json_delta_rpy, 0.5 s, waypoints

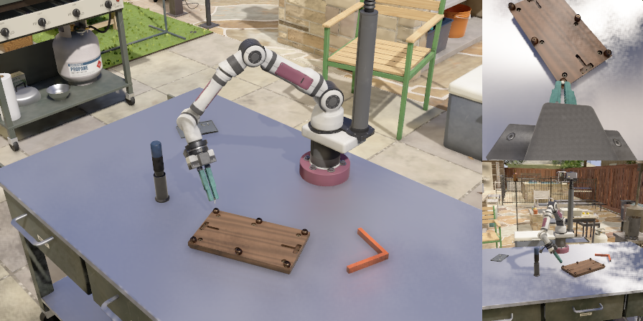R 425 -89 73, 14 56 -82, 96 -27 -2, 6. Camera 1370 1070 1114, -58 -63 -52, -72 69 -3

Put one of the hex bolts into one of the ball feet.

{"arm": {"position": {"x": 3.3, "y": 7.8, "z": -8.8}, "rotation": {"roll": 1.0, "pitch": -1.1, "yaw": 0.5}, "grip": 0.00}}
